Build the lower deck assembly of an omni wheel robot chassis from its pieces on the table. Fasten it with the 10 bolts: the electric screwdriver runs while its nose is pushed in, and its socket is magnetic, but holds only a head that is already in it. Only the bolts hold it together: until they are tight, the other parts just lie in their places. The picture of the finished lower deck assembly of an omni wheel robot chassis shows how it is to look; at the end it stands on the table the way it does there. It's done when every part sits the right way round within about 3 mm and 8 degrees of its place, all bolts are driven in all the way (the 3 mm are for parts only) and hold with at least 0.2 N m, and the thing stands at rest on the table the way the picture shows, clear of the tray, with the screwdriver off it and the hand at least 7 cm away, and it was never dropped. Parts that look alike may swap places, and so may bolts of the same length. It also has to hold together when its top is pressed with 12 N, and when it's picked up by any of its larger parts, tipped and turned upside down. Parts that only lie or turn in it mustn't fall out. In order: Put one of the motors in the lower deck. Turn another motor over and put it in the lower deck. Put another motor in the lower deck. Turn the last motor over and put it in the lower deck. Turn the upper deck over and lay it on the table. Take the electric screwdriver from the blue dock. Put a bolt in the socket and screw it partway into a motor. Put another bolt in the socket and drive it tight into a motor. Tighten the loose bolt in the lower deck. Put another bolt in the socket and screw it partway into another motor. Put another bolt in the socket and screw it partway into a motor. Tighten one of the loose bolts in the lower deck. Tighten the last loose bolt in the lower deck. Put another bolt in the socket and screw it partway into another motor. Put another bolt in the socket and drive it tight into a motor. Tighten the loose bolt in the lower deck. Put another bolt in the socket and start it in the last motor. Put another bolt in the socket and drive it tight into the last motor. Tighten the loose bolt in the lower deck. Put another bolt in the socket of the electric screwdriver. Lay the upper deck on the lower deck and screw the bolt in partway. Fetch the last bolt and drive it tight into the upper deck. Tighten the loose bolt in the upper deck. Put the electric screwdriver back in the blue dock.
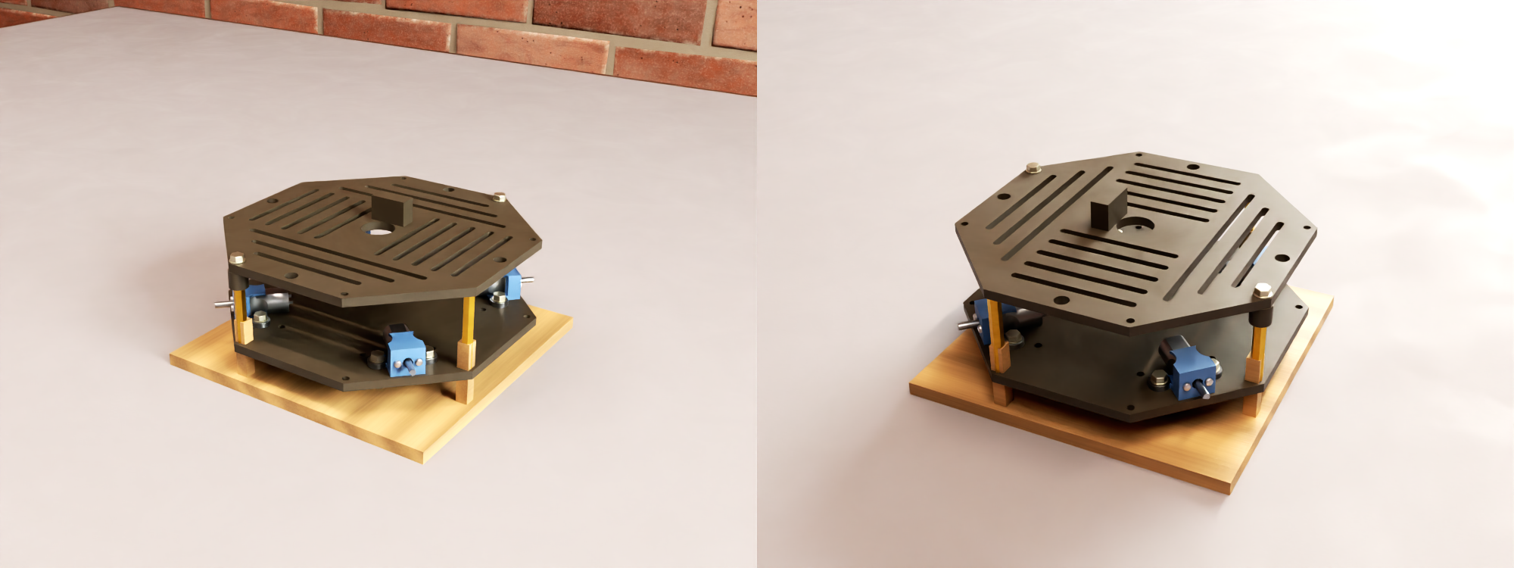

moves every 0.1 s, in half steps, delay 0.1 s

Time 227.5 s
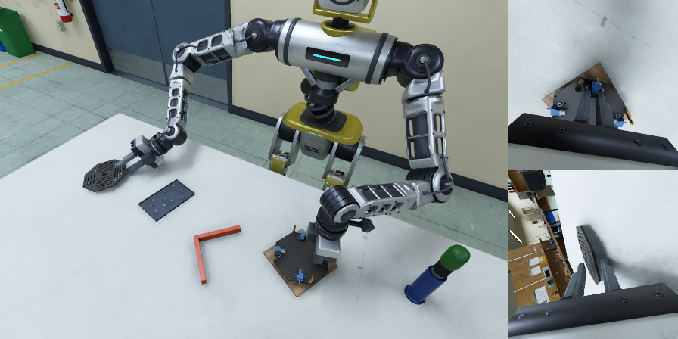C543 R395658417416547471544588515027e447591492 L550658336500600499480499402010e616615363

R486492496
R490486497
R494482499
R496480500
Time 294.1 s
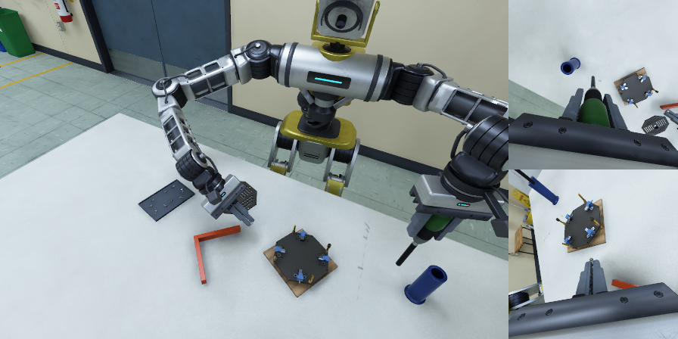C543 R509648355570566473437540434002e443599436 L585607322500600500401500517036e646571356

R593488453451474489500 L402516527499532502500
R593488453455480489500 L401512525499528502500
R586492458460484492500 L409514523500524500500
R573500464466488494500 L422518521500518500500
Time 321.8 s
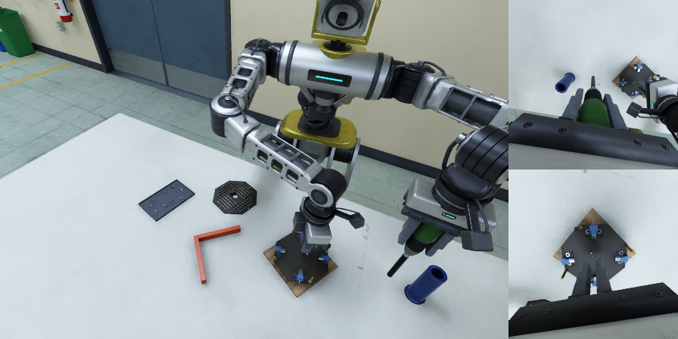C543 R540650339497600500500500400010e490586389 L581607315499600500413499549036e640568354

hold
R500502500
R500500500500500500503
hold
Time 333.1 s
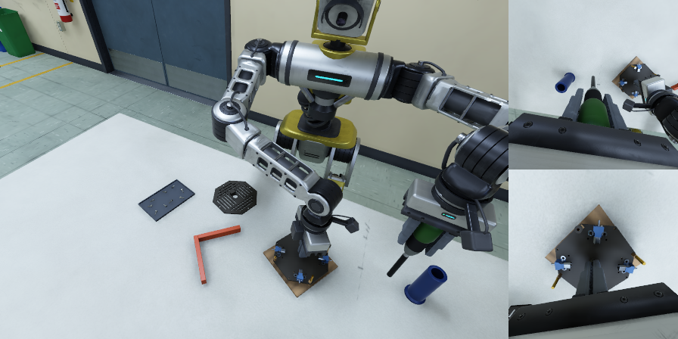C543 R540656339496600499510499401002e491589389 L581607315499600500413499549036e640568354

R488472504492512474500
R475486511489514463500
R467492515486518454500
R466492517485522447500
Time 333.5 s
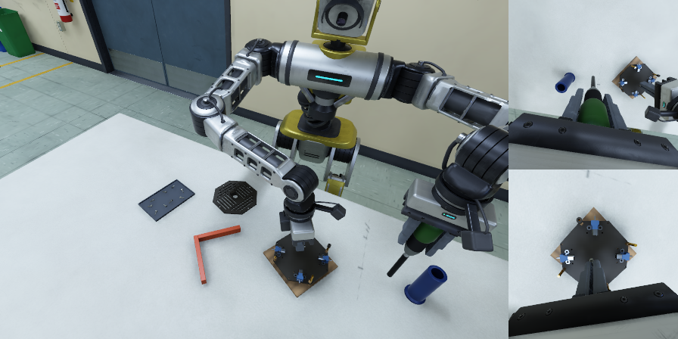C543 R536651340518598491500490400002e478589394 L581607315499600500413499549036e640568354

R472492516488522439500
R479494511488520434500
R494498506491518434500
R507502500492518435500
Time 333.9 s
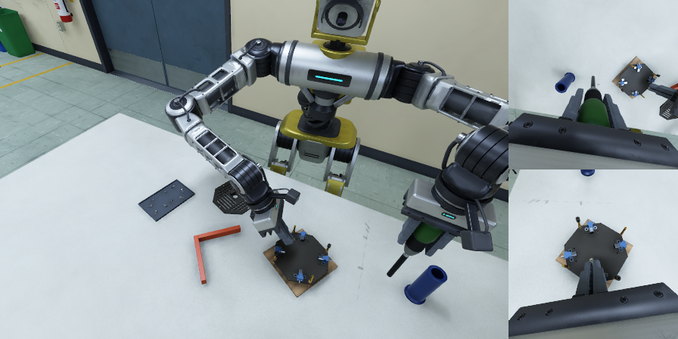C543 R531649343558578476477486404002e458600413 L581607315499600500413499549036e640568354

R521508492495514443500
R534514486497510451500
R538518483499508460500
R535520484500506469500
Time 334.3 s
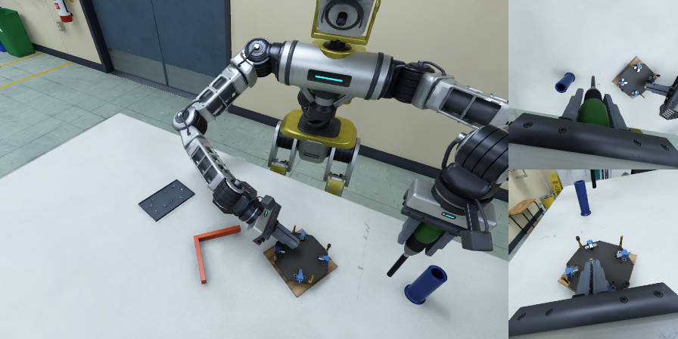C543 R537651341582547467464496407002e458615423 L581607315499600500413499549036e640568354

R525518489499504483500
R514516497
R505514499
R504516500
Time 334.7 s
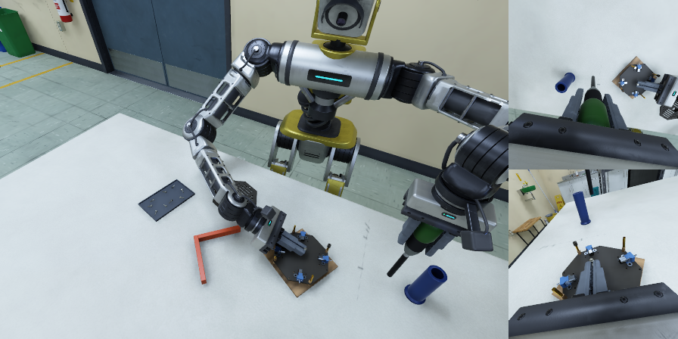C543 R541655339585538464462499408002e464623424 L581607315499600500413499549036e640568354

R502512501
hold
hold
hold
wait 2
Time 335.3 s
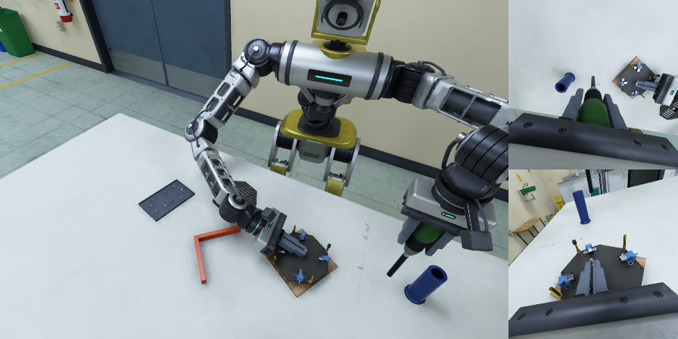C543 R541656339586537464462499408002e465624424 L581607315499600500413499549036e640568354

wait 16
L499500502
L489502507
L475508515
L460512525
L452514529
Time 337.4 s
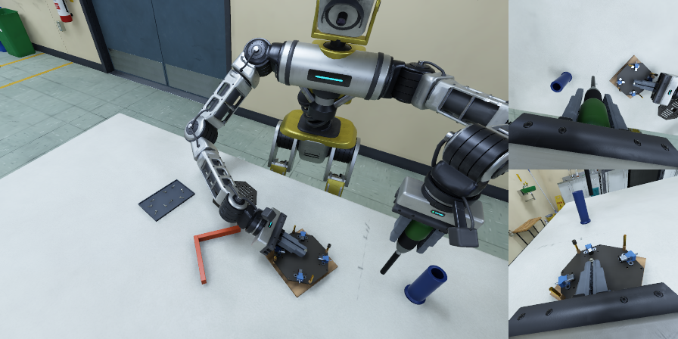C543 R541656339586537464462499408002e465624424 L577608318499600500413499549036e639569353

L449514530
L449514530
L452516529
L455516529501500503500
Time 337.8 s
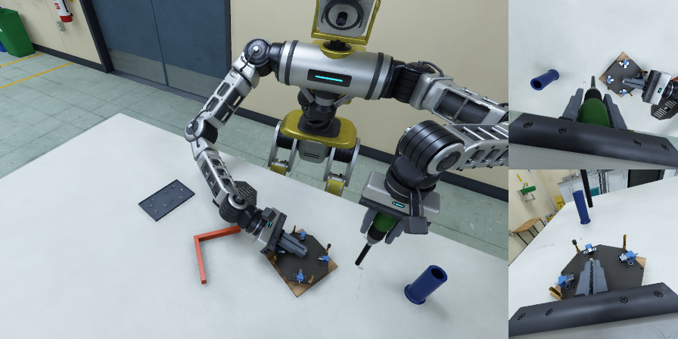C543 R541656339586537464462499408002e465624424 L566612325499600500413500549036e633570351

L460516527503500511500
L464514525506500517500
L468516523508500519500
L469516524508502519500
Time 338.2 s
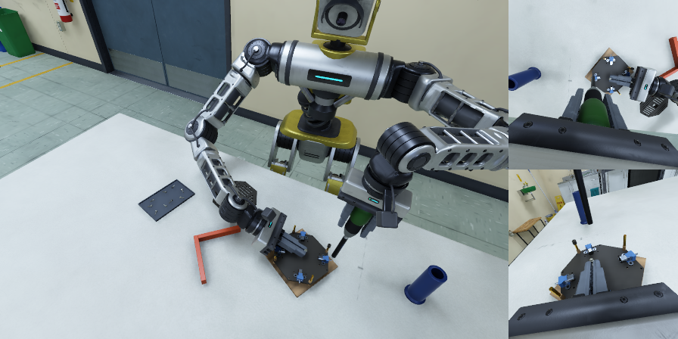C543 R541656339586537464462499408002e465624424 L557615330490599503413490548036e630573350

L469518524508500519500
L469518524506500517500
L478520517505500515500
L488522509504500509500
